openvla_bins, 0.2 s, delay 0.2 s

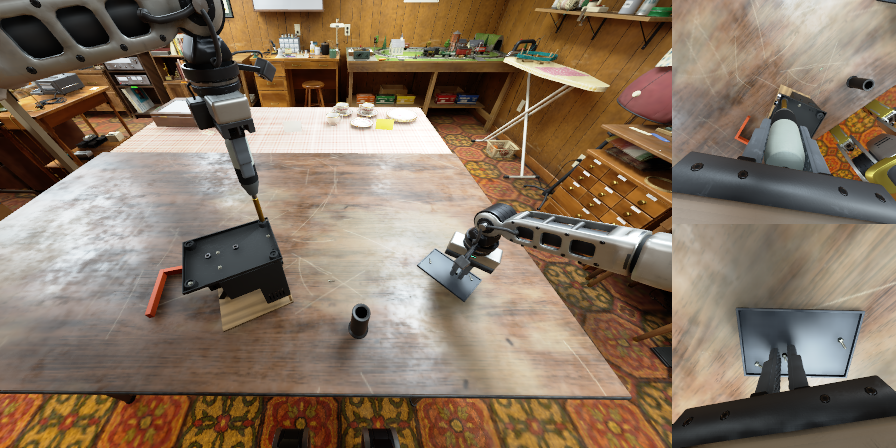R 342 137 629, 0 69 72, -82 -41 40, 11. L -169 -108 407, 0 70 71, 57 59 -57, 37. Base. Head 0 46. Camera 562, 0 -70 -72

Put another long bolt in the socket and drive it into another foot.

128 128 128 128 128 128 25 128 130 131 128 128 128 62 128 128 128 128 128
